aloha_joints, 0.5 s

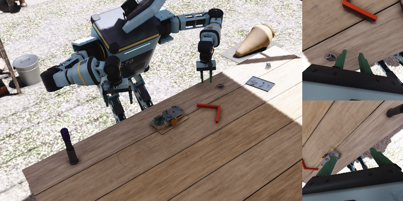R joints 138 58 -87 109 -75 103 83, 465 -299 268, 0 1 -100, -51 -86 -1, 104. L joints 115 75 -93 132 77 -75 20, 414 301 85, 18 -10 -98, -63 -78 -4, 37. Torso joints 361. Base. Camera 1668 -842 1288, -67 40 -62, 57 82 -8
[2.000, 1.306, -1.615, 2.312, 1.344, -1.303, 0.351, 0.34, 2.417, 1.016, -1.527, 1.901, -1.302, 1.803, 1.453, 0.94, 0.361, 0.000, 0.000, 0.000]

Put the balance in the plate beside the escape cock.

[1.958, 1.585, -1.567, 2.235, 1.426, -1.204, 0.197, 0.31, 2.425, 1.014, -1.523, 1.897, -1.298, 1.810, 1.453, 0.94, 0.358, 0.000, 0.000, 0.000]
